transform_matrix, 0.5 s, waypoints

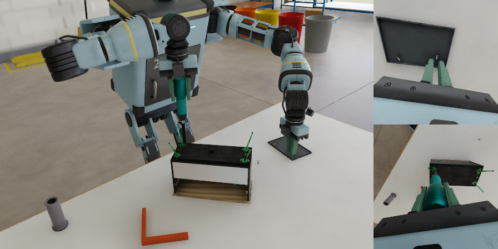R 398 -183 329, 2 -2 -100, 57 82 0, 36. L 545 204 28, 0 0 -100, 95 -30 0, 12. Base. Camera 1143 -685 716, -72 50 -48, 60 80 -7
right matrix: -0.821 0.570 0.024 0.398 0.570 0.822 -0.018 -0.183 -0.030 -0.001 -1.000 0.329; gripper: 0.036
left matrix: 0.297 0.955 0.002 0.545 0.955 -0.297 -0.002 0.204 -0.001 0.003 -1.000 0.028; gripper: 0.012
base: 0.000 0.000 0.000

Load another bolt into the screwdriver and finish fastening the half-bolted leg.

right matrix: -0.821 0.570 0.024 0.400 0.570 0.821 -0.018 -0.184 -0.030 -0.001 -1.000 0.327; gripper: 0.000
left matrix: 0.297 0.955 0.003 0.546 0.955 -0.297 -0.002 0.206 -0.001 0.003 -1.000 0.014
